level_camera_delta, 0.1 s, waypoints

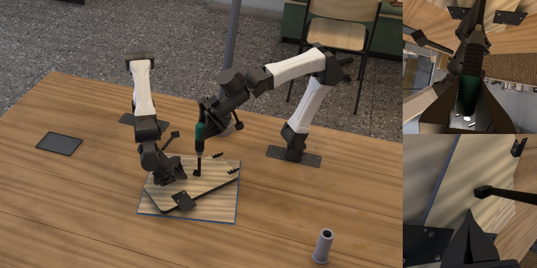R -43 1109 1100, 60 79 -13, 77 -61 -20, 0. L 11 941 1113, -79 53 -30, 36 0 -93, 30. Camera 1150, 1 64 77, 100 -1 0

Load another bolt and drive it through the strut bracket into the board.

R500500500499500500500 L500500500500499500490
